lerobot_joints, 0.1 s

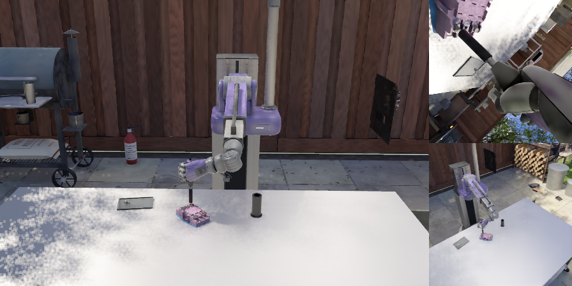R joints 3 75 117 -72 -92 7, 556 -235 167, -72 -68 -13, 68 -67 -30, 0, tips 37 66 101, 19 31 76, 5 29 74, -8 25 70, -21 27 70. Torso joints 655. Base. Camera 2134 -53 877, -94 -3 -35, -3 100 0
{"j1.pos": 3.0, "j2.pos": 75.1, "j3.pos": 116.9, "j4.pos": -72.2, "j5.pos": -92.3, "j6.pos": 7.0, "grip.pos": 0, "thumb_x.pos": 36.7, "thumb_y.pos": 65.7, "thumb_z.pos": 101.0, "index_x.pos": 19.2, "index_y.pos": 30.8, "index_z.pos": 75.9, "middle_x.pos": 5.4, "middle_y.pos": 28.9, "middle_z.pos": 73.9, "ring_x.pos": -8.2, "ring_y.pos": 25.4, "ring_z.pos": 70.1, "little_x.pos": -20.7, "little_y.pos": 26.9, "little_z.pos": 70.3, "t1.pos": 655.0, "forward.pos": 0.0, "left.pos": 0.0, "turn_left.pos": 0.0}

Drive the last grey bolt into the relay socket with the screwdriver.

{"j1.pos": 3.2, "j2.pos": 76.0, "j3.pos": 118.1, "j4.pos": -72.1, "j5.pos": -92.3, "j6.pos": 6.3, "grip.pos": 0, "thumb_x.pos": 34.3, "thumb_y.pos": 73.0, "thumb_z.pos": 96.4, "index_x.pos": 19.9, "index_y.pos": 30.8, "index_z.pos": 56.9, "middle_x.pos": 6.0, "middle_y.pos": 28.8, "middle_z.pos": 69.0, "ring_x.pos": -8.0, "ring_y.pos": 27.6, "ring_z.pos": 51.1, "little_x.pos": -17.8, "little_y.pos": 27.1, "little_z.pos": 48.3, "t1.pos": 655.1, "forward.pos": 0.0, "left.pos": -0.2, "turn_left.pos": 0.0}
